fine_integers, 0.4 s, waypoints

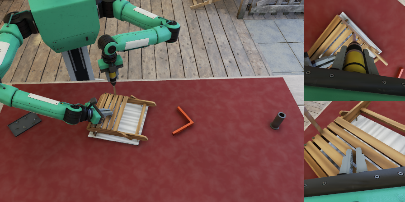R 599 36 95, -19 80 -57, 97 23 0, 8. L 490 108 214, 0 0 -100, 3 100 0, 34. Base. Camera 1401 -94 1136, -58 27 -77, 41 91 1
59865,3576,9523,-14188,-17861,-7348,815,48995,10820,21361,-470,-31380,53,3404,0,0,0

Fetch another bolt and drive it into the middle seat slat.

59836,3571,9252,-14218,-17874,-7304,907,49016,10862,20987,-478,-31358,-24,27,-10,-13,0
